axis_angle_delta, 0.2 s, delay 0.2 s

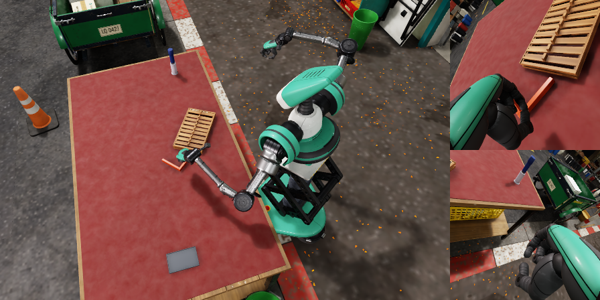R 540 -348 263, 0 0 -100, 97 26 0, 2, tips 18 34 106, 18 59 108, 6 43 74, -10 40 66, -21 39 59. L 460 444 85, -2 -2 -100, -99 15 2, 0, tips 18 -39 106, 19 -52 107, 7 -43 71, -10 -40 63, -22 -39 57. Base. Camera -342 995 1579, 39 -41 -83, -74 -67 -2

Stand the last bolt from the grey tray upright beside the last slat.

right position: 0.0 0.0 0.0; gripper: 0.2; thumb: 0.0 0.1 0.0; middle: 0.0 0.0 0.0; ring: 0.0 0.0 0.0; little: 0.0 0.0 0.0
left position: 4.6 -8.7 -0.4; rotation: -0.02 0.02 -1.00 12.7; thumb: 0.0 0.0 0.0; index: 0.0 0.0 0.0; middle: 0.0 0.0 0.0; ring: 0.0 0.0 0.0; little: 0.0 0.0 0.0
base: 0.0 0.0 0.0
